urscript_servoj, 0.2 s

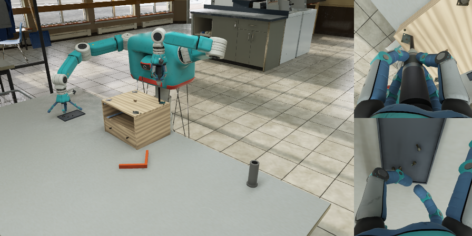R joints 79 41 -93 56 -80 68 157, 587 -286 805, 0 0 -100, 62 78 0, 8, tips 0 -11 111, 96 0 108, 0 11 111, -96 0 109. L joints 88 88 -60 121 -67 98 63, 363 323 1102, 3 -1 -100, 99 11 2, 22, tips 0 15 122, 17 0 122, 0 -20 122, -19 0 122. Torso joints 429. Base. Camera 1450 1383 1588, -68 -59 -43, -65 76 0
servoj([1.3740, 0.7106, -1.6282, 0.9711, -1.3910, 1.1782, 2.7423]) # right
rq_move(238) # right
set_thumb([0.000, -0.011, 0.111]) # right
set_index([0.096, 0.000, 0.108]) # right
set_middle([0.000, 0.011, 0.111]) # right
set_ring([-0.096, 0.000, 0.109]) # right
servoj([1.5437, 1.5276, -1.0406, 2.1084, -1.1656, 1.7143, 1.0920]) # left
rq_move(211) # left
set_thumb([0.000, 0.015, 0.122]) # left
set_index([0.017, 0.000, 0.122]) # left
set_middle([0.000, -0.020, 0.122]) # left
set_ring([-0.019, 0.000, 0.122]) # left
set_torso([0.429])
set_base([0.000, 0.000, 0.0000])

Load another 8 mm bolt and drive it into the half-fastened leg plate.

servoj([1.3740, 0.7113, -1.6282, 0.9721, -1.3912, 1.1778, 2.7426]) # right
set_index([0.096, 0.000, 0.109]) # right
set_ring([-0.095, 0.000, 0.109]) # right
servoj([1.5412, 1.5276, -1.0413, 2.1103, -1.1678, 1.7117, 1.0928]) # left
rq_move(240) # left
set_thumb([-0.001, -0.009, 0.106]) # left
set_index([-0.017, 0.006, 0.095]) # left
set_middle([-0.005, 0.010, 0.102]) # left
set_ring([0.018, 0.006, 0.092]) # left
set_base([0.000, 0.000, -0.0002])
